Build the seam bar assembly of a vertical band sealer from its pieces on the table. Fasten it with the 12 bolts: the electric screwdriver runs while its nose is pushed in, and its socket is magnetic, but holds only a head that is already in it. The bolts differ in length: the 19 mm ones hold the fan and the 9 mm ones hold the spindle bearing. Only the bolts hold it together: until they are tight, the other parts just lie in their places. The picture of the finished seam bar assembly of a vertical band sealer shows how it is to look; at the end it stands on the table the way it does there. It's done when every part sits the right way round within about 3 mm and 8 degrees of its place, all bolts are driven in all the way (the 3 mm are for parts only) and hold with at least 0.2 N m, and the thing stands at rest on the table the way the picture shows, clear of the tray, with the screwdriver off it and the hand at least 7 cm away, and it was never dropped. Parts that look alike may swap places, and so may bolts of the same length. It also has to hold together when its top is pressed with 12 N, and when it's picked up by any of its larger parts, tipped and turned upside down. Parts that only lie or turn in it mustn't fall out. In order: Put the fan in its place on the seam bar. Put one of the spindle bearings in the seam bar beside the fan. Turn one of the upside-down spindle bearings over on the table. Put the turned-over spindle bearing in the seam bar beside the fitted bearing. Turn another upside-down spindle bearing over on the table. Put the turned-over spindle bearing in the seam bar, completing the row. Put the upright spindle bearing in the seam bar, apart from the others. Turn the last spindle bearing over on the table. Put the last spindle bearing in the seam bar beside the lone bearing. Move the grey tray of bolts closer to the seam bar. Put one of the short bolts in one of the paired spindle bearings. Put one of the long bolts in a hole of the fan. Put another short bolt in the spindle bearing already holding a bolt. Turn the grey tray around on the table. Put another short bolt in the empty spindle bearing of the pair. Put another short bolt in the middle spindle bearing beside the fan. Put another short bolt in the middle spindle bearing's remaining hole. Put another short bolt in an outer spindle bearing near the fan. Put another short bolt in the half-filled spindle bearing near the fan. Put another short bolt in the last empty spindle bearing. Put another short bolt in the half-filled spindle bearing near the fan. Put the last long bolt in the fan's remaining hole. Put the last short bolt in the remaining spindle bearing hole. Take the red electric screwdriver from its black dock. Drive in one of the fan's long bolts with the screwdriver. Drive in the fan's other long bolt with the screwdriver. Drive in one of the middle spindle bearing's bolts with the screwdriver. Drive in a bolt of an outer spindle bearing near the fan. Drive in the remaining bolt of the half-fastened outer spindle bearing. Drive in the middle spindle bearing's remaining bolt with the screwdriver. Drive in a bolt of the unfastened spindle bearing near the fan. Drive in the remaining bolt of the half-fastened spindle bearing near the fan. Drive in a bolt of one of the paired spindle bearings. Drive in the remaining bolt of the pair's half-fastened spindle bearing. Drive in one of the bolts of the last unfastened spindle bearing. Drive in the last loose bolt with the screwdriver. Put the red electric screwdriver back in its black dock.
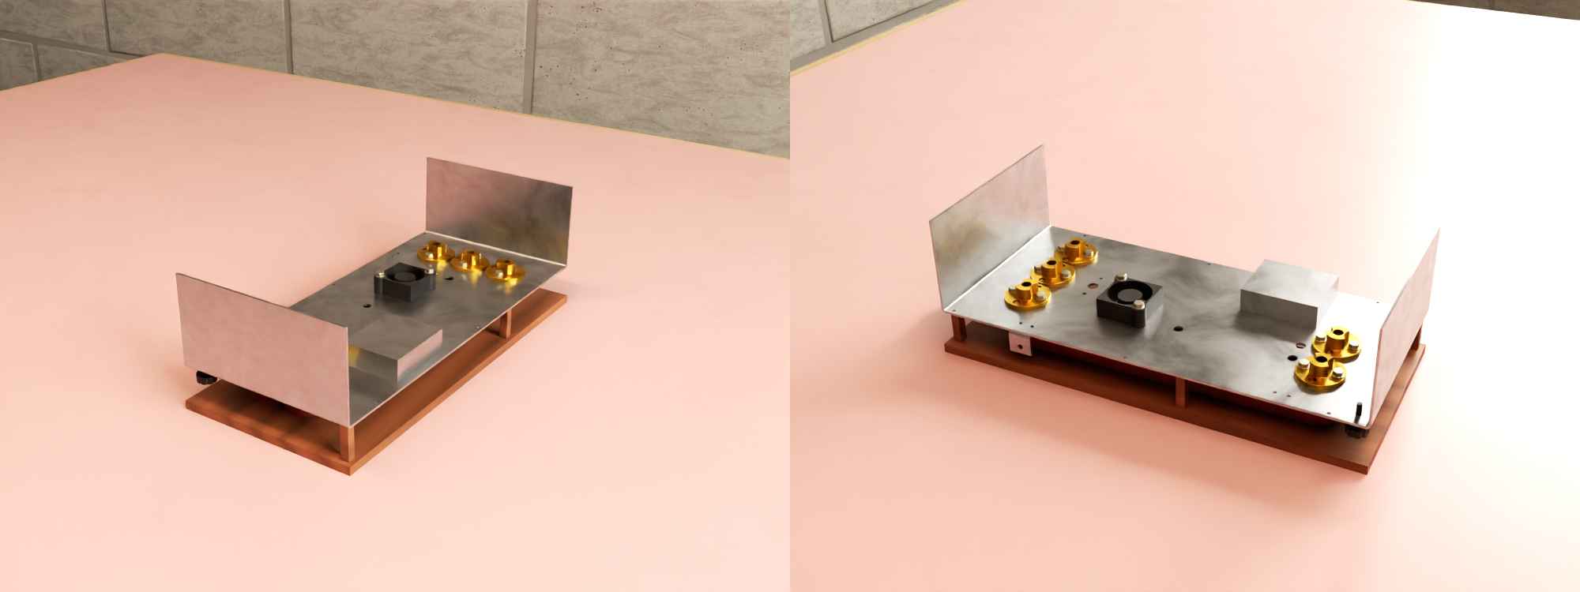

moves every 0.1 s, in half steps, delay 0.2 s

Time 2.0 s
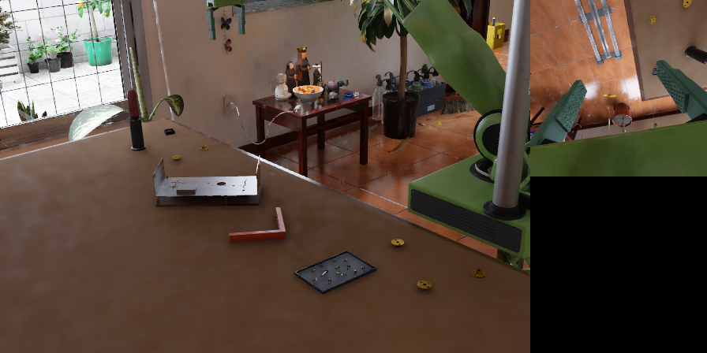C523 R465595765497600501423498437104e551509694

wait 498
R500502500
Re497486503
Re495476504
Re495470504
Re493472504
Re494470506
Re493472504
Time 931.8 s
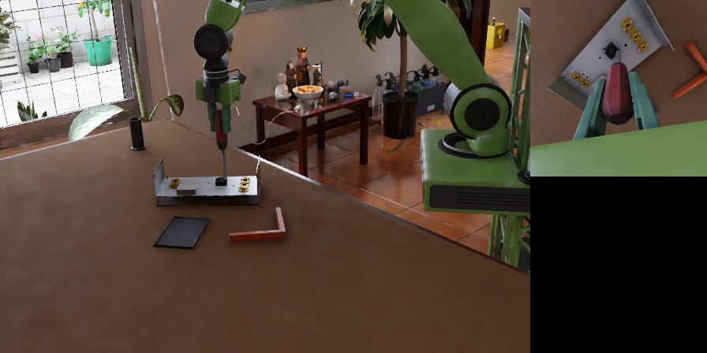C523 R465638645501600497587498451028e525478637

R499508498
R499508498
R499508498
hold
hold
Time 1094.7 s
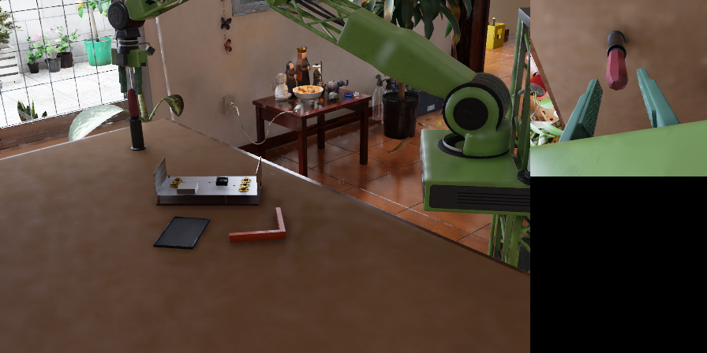C523 R386634744495599489587499451050e487542697

R498480501
R500492500
hold
R500500500
hold
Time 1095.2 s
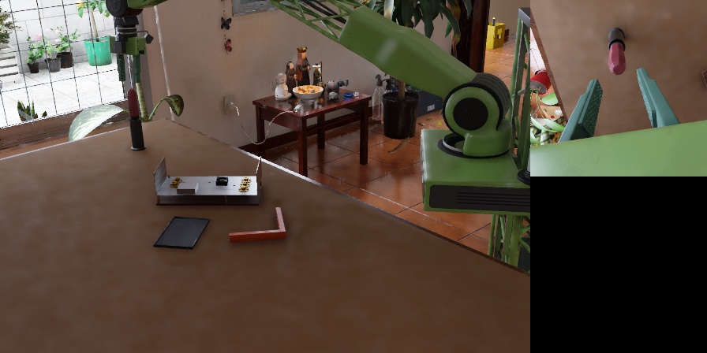C523 R386626744495599488587499451050e489539697

hold
hold
hold
hold
hold
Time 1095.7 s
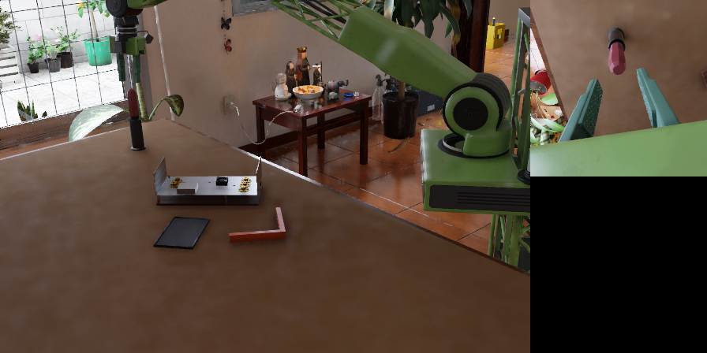C523 R386626744495599488587499451050e489539697

hold
hold
hold
hold
hold
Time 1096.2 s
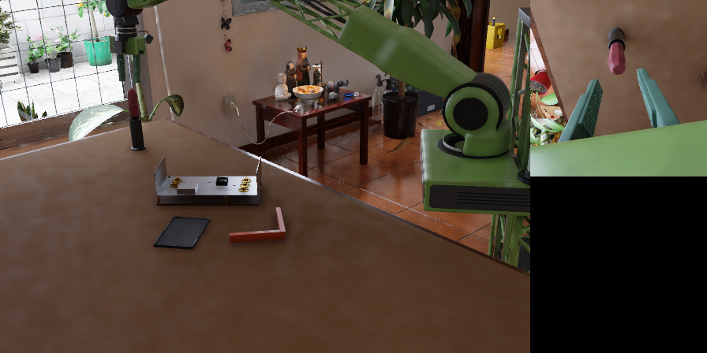C523 R386626744495599488587499451050e489539697

done
